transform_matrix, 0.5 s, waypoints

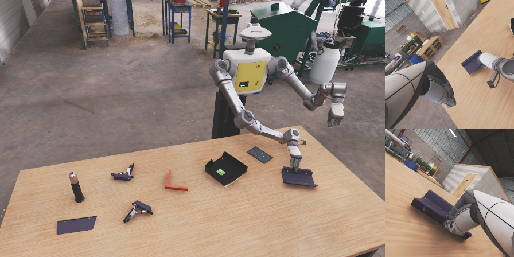R 704 81 788, 45 -21 -87, 79 -36 49, 0, tips 17 43 133, 18 55 135, 7 49 68, -11 46 60. L 613 325 1017, 0 0 -100, -90 43 0, 0, tips 19 -45 122, 20 -54 123, 7 -48 70, -11 -46 62. Base. Camera 1577 -902 1892, -77 26 -58, 30 95 4
right matrix: 0.419 0.789 0.449 0.704 0.908 -0.365 -0.205 0.081 0.002 0.494 -0.870 0.788; gripper: 0.000; thumb: 0.017 0.043 0.133; index: 0.018 0.055 0.135; middle: 0.007 0.049 0.068; ring: -0.011 0.046 0.060
left matrix: -0.430 -0.903 0.001 0.613 -0.903 0.430 0.001 0.325 -0.001 -0.001 -1.000 1.017; gripper: 0.000; thumb: 0.019 -0.045 0.122; index: 0.020 -0.054 0.123; middle: 0.007 -0.048 0.070; ring: -0.011 -0.046 0.062
base: 0.000 0.000 0.000

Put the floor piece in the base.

right matrix: 0.418 0.791 0.446 0.704 0.908 -0.365 -0.204 0.082 0.002 0.490 -0.871 0.813; thumb: 0.020 0.073 0.118; index: 0.025 0.023 0.117; ring: -0.011 0.046 0.061
left matrix: -0.430 -0.903 0.002 0.613 -0.903 0.430 0.001 0.325 -0.002 -0.001 -1.000 1.017; thumb: 0.019 -0.049 0.121; index: 0.021 -0.051 0.121; ring: -0.011 -0.046 0.061
